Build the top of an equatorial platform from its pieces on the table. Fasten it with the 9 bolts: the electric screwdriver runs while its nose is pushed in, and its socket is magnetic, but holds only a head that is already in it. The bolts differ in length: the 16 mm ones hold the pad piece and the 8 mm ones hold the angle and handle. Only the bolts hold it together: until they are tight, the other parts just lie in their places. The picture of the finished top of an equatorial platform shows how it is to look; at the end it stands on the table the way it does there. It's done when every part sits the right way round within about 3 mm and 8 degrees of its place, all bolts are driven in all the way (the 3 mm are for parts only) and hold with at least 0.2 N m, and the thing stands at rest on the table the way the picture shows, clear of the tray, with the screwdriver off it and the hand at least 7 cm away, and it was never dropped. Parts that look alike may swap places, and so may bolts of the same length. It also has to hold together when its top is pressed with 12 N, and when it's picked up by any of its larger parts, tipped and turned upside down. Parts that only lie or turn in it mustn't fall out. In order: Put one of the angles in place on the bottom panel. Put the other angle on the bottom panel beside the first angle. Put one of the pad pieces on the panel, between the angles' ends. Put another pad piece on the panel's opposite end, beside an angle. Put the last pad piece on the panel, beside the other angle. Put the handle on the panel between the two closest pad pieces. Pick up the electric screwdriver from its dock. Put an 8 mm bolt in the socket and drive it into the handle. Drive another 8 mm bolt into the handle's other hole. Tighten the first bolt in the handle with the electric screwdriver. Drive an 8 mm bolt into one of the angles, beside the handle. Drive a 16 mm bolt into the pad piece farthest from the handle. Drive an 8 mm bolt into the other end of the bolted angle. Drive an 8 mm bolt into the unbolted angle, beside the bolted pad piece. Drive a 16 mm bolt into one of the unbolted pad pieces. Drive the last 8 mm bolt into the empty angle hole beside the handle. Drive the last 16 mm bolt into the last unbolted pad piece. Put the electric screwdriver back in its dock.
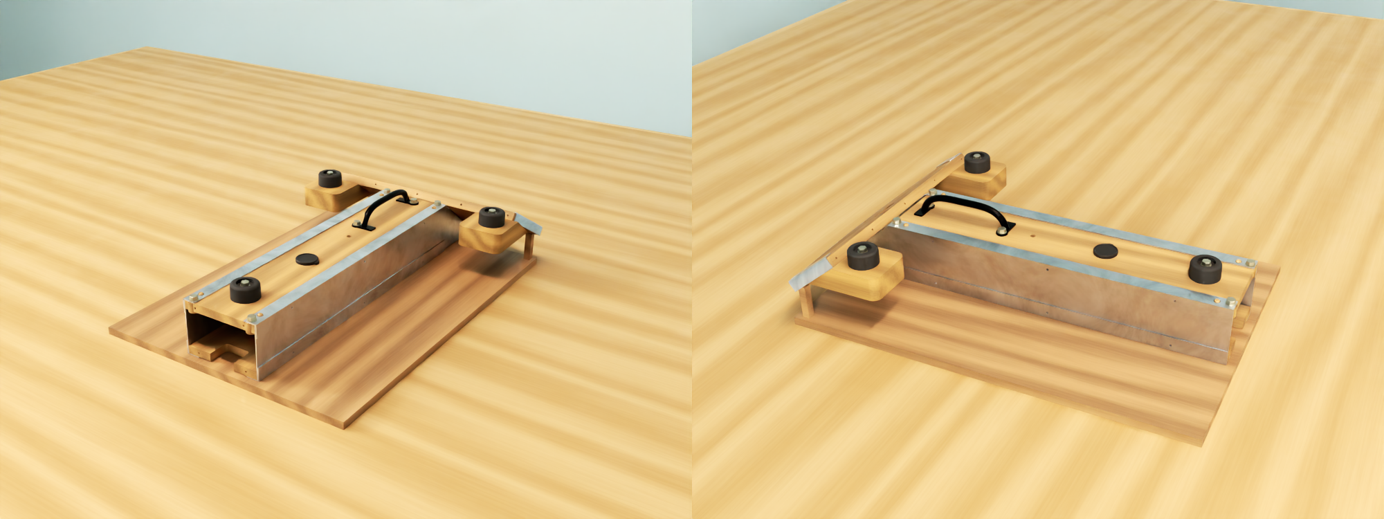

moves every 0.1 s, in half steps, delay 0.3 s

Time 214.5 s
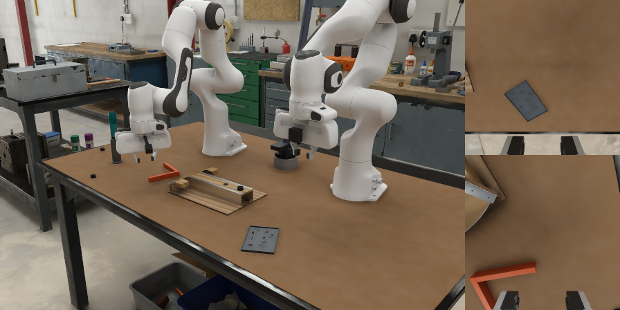C519 R409646658501600500404501472044e463516724 L547610558500600500571500429034e619508640

R403500542499538502500
R403498542500540503500e474516484
R403500542502540501500
R400500539500540500500
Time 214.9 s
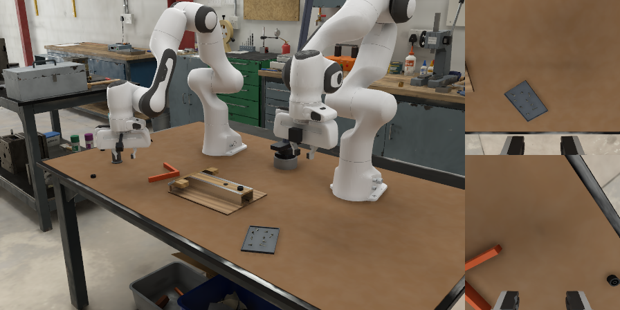C519 R388646667501600500400501501044e457519722 L547610559500600500571500429034e619508640

R399502541500538500500
R408504538499536502500
R423512533500530503500
R443522525500522503500
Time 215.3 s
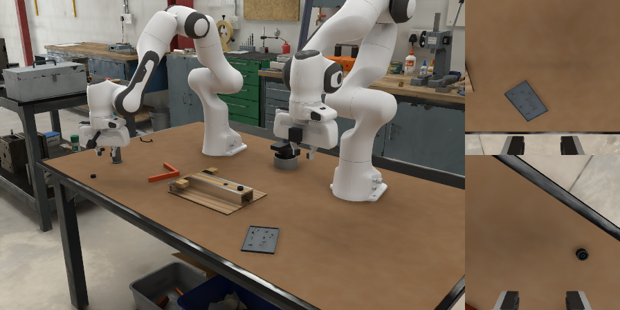C519 R369646674501600500404501527044e452522719 L547610559500600500571500429034e619508640

R466536516500514500500
R484548510
R496554505e484530476
R503554500
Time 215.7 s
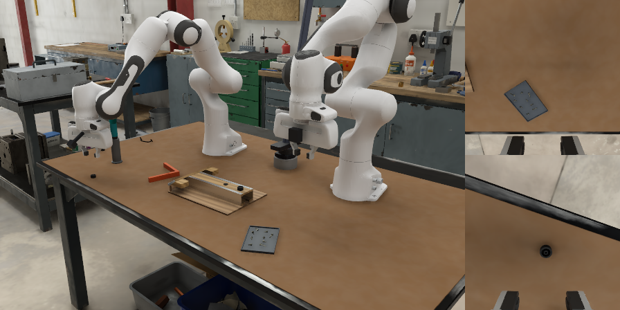C519 R355649681501600500411501546044e444528716 L547610558500600500571500429034e619508640

R503546500
R502534501
R503520500
hold
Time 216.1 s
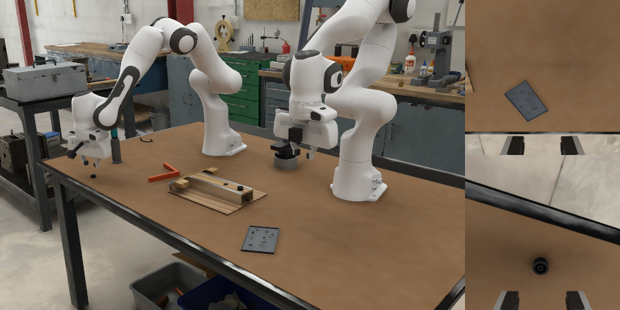C519 R354660681501600500412501547044e440535711 L547610559500600500571500429034e619508640

R500502500
hold
hold
hold
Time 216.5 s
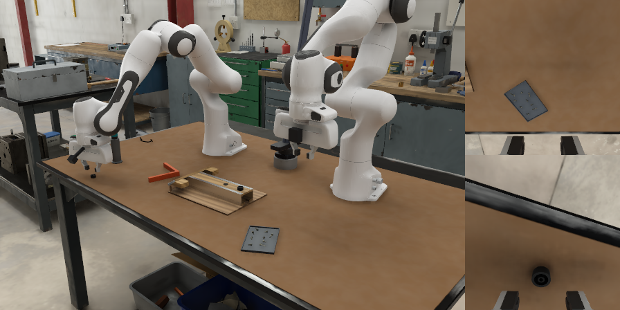C519 R354664682501600500412501547044e438537710 L547610558500600500571500429034e619508640

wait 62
R500502500500502500493
R500506500
R503512500
R503520500500500500497
R501524498
R500520500
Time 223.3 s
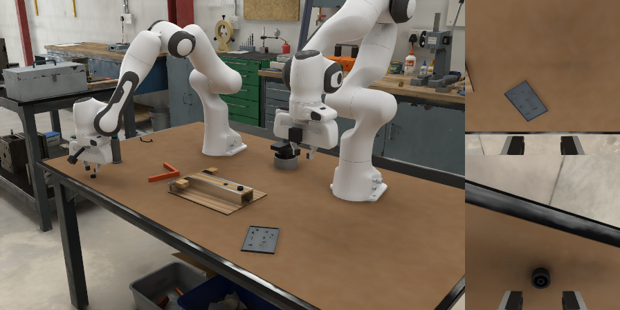C519 R354665681501600500412501548037e438537710 L547610558500600500571500429034e619508640

R498512499
R500508500
R502506501
hold
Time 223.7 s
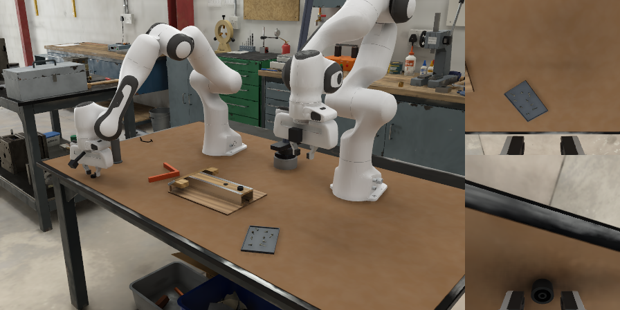C519 R354669681501600499412501548034e436540708 L547610558500600500571500429034e619508640

hold
R500500500502500501493
hold
R501500498500498500493
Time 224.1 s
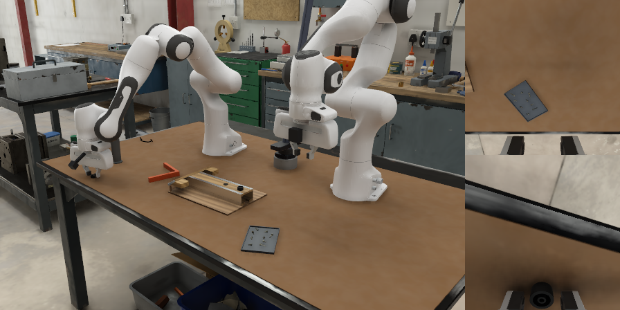C519 R354670681501600500412501548034e436541708 L547610558500600500571500429034e619508640

R500500500500500500493
R500500500500500500493
hold
hold
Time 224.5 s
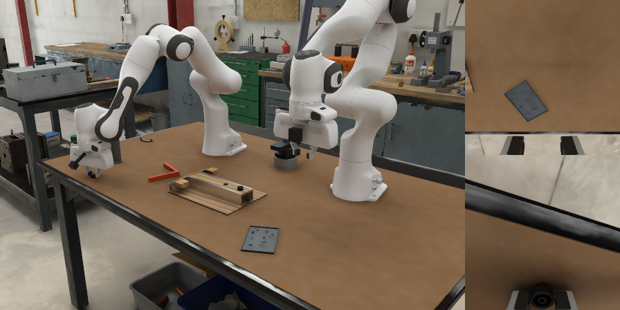C519 R354670681500600500412500547021e436541708 L547610558500600500571500429034e619508640

R500500500500500500493
R500500500500500500504
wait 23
R500498500 L495500503502500501500
R500494500 L486500507503500503500
R498482499 L466504516508498506500
R498472499 L447506523514496512500
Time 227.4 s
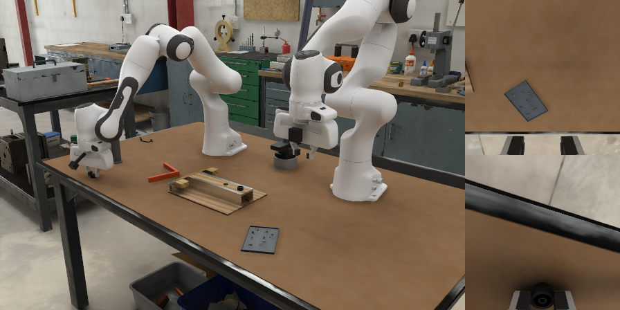C519 R354670681500600500412500547021e436541708 L547610559500600500571500429034e619508640

R500454500 L429506535518496515500
R500438500 L415506543520496519500
R500422497 L405506549522496521500
R503416500 L401506550525496523500
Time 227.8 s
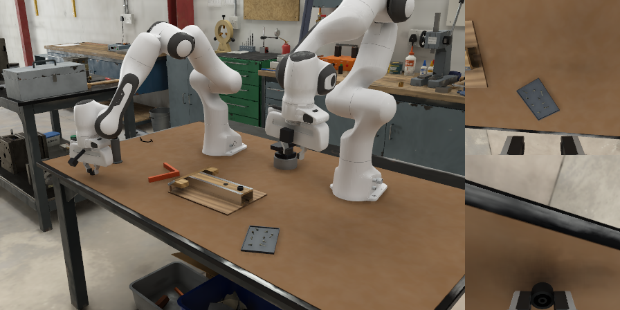C519 R354664681500600500412500547021e438537710 L536611564493599509572512431034e616507635

R505414497498504499500 L406506557525494526500
R512418495497508495500 L412508565525494529500
R530432486491516490500 L422508575527494533500
R549448476484524484500 L427506582530494536500
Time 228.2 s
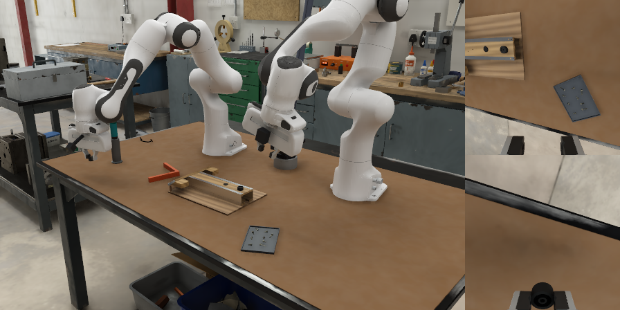C519 R355649681500600499412500548021e443530714 L519612573479595523571531436034e610507630

R569464464477534481500 L431506586531494538500
R583474457471542479500 L432506584532494540500
R589480452467544478500 L432504582535498542500
R591482450465546479500 L429502576538502545500
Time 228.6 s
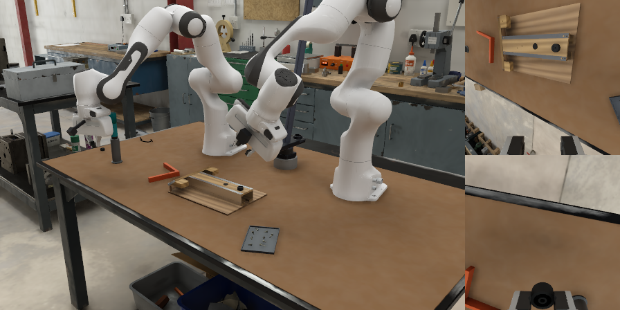C519 R362636677507599490420511559021e449521722 L502613589457581540563559448034e604507627

R593482450468546476500 L421500573538504548500
R595482451472542471500 L418498567542506550500
R595482454478538461500 L420498561541508547500
R597480456483534452500 L428500555539508543500
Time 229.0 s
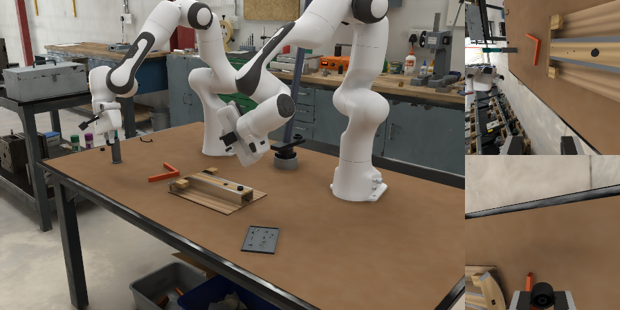C519 R384631666515591460452542577021e457514733 L485614608434547559537588470034e591508623

R595478454484532445500 L444498542532506534500
R594478453483530442500 L464502527522502524500
R594476453482528441500 L480500515514500514500
R592476452482524441500 L491502508506500508500
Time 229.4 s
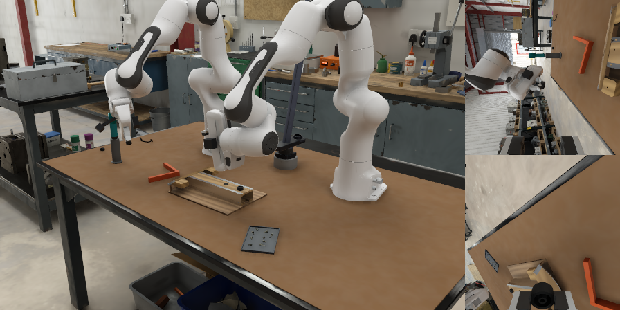C519 R401627658526579444485560578021e461511737 L471614619430512570510599492034e575513620

R591478453487520437500
R590480455493514434500
R589482459501506430500
R589482459505500429500
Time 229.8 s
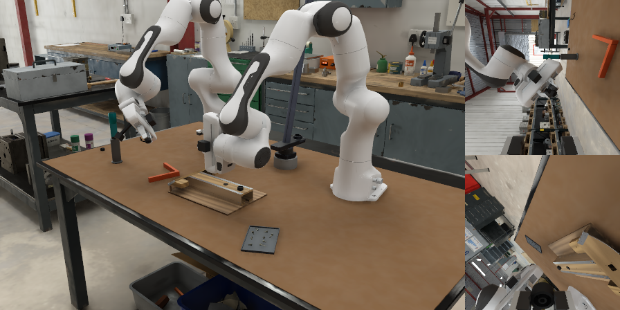C519 R421623648542556429529566569021e463510739 L467615622429500571500600500034e567517618

R589482459508498428500
R586482459508498428500e497518453
R579482464507498435500
R570484469505496444500
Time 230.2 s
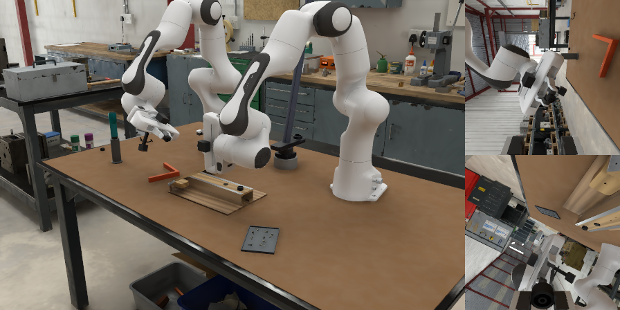C519 R440618639560531427561541568021e462512735 L467615622429500571500600500034e567517617

R550488477503498459500
R533494486503498471500
R515496494
R505500497499500494500
